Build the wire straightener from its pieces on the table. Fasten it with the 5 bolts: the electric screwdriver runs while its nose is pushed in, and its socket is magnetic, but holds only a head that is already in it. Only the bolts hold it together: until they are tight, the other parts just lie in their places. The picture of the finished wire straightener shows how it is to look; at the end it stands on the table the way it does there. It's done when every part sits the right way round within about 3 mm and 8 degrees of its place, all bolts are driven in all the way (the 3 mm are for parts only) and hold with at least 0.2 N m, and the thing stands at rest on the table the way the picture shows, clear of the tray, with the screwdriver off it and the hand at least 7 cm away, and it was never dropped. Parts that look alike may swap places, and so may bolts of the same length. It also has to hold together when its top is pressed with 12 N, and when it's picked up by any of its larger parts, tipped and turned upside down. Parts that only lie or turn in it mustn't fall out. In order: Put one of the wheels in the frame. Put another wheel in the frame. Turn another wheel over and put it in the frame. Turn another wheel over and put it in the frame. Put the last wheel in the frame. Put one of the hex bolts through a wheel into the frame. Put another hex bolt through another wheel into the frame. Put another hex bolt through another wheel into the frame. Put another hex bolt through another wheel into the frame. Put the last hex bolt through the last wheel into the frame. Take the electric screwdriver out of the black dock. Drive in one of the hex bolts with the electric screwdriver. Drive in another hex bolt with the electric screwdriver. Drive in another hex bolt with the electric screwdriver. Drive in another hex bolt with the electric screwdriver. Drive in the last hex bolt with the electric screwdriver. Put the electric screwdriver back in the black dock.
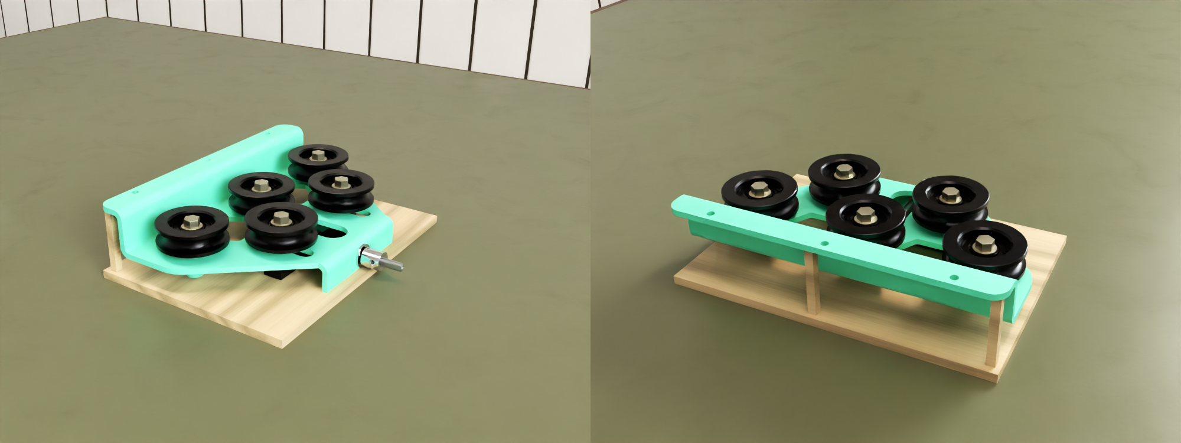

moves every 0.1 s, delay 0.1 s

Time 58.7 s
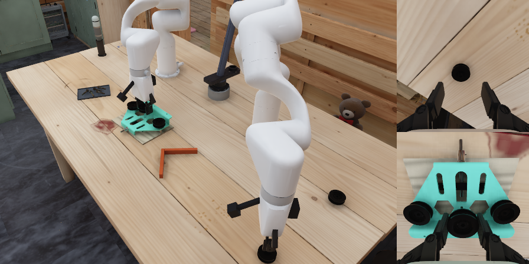C538 R444687527500600500431500573049e459565611 L542682376500600500507500600066e536574471

hold
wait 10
R501503500500499501500
R503508499
R504513500
R502514499499500500500
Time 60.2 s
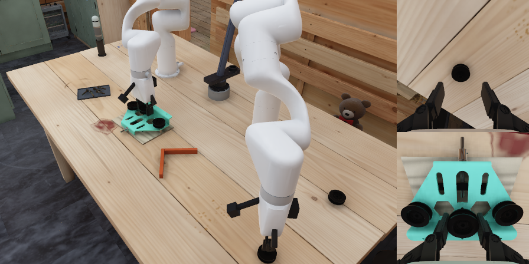C538 R445689526500600501431499572049e459565610 L541682376500600500507500600066e536574471

R500511500
R500507500
R500503500
hold
hold
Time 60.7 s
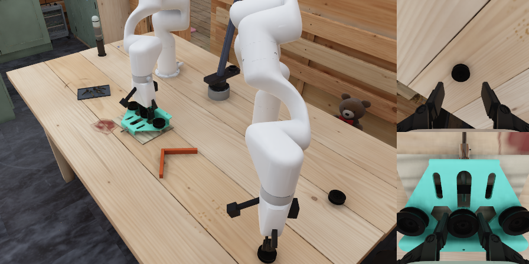C538 R445693526500600500431500572049e460566607 L541682376500600500507500600066e536574471

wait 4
R500500500
hold
hold
L500501500
L501505499
L502511498
L503521496
L504528495
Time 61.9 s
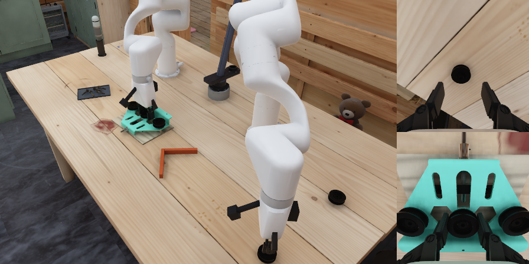C538 R445693526500600500431500572049e460566607 L542685376500600500507500600066e536575470

L504530497
L502525498
L501520500
L502515501
L501508501
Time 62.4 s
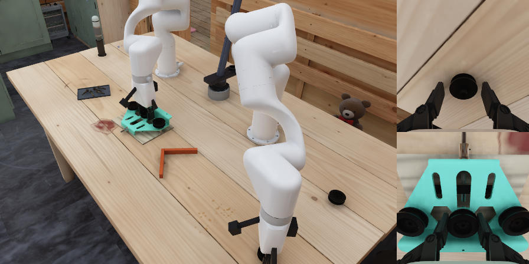C538 R445693526500600500431500572049e460566607 L543698374500600500507500600066e533581463

hold
hold
hold
L500500500500500500464
hold
hold
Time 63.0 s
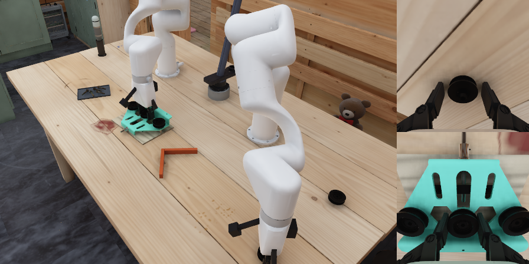C538 R445693526500600500431500572049e460566607 L543700374500600500507500600066e533581462

hold
hold
hold
hold
hold
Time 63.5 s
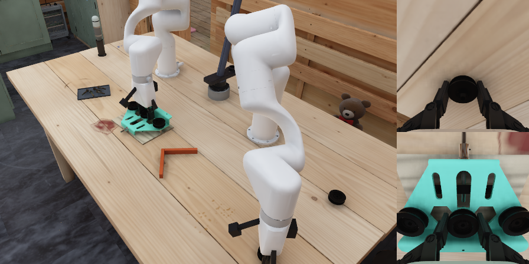C538 R445693526500600500431500572049e460566607 L543700374500600500507500600049e533581462

hold
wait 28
R500499500500500500514
R500499500500500500508
hold
hold
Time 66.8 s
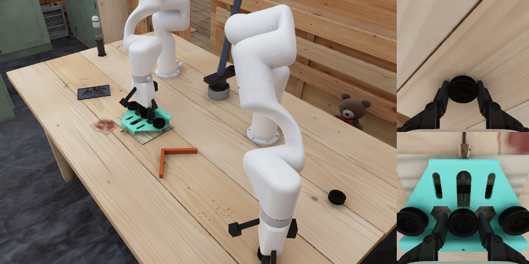C538 R445693526500600500431500572057e460566607 L543700374500600500507500600049e533581462

hold
R500496501 L500495499
R500489501 L499488500501500501500
R500477498497501497500 L496475503504502503500
R501468497493502494509 L492465510508504507500e510488510
R502461492486505488500 L485461520512506511500
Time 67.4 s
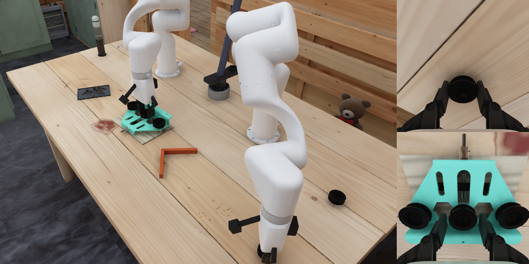C538 R446688526501600498431502572057e459565611 L543695375498600503508498600049e534579464

R506460486480506482500 L478462529515507514500
R506462481476507477500 L471467537517508515500
R507467480475507475500 L469472541516508515500
R506470478476507474500 L468478543515507515500
R508468475475507472500 L468479543514506515500
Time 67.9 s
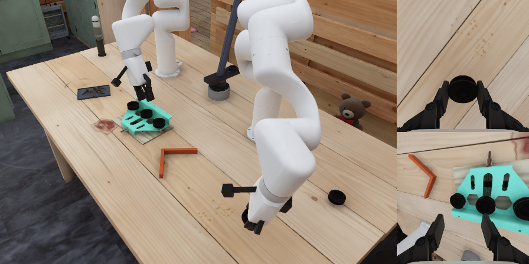C538 R448669519529588464446547570066e455562626 L531678390478594527523478595049e542573470

R509467472475506472500 L469481542514506515500
R508466470476505472500 L469481543513506515500
R508465468476504471500 L468481545513506515500
R508468470476503471500 L468481543512505515500
R507473473478503473500e505508462 L467481544512505516500
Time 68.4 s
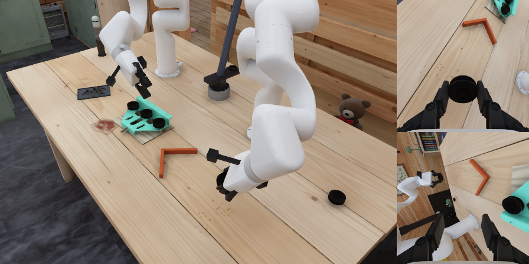C538 R453652504557542430488589543066e454562622 L515667412460577550540465585049e547569475

R508476475480502475500 L466479544512504516500
R511481477486500484500 L466480544512504516500
R513488478494500493500 L467481544512504516500
R514493480 L468481544511504517500
R513499485 L469479544511503517500
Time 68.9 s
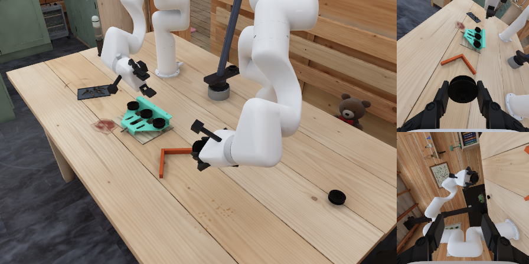C538 R457640491562501422519597516066e456566607 L498657435447552567556462574049e549567480

R507502492 L470480544511502516500
L470480543511502517500
L470480543511502517500
R500501500 L470481543511501517500
L472483540510500516500
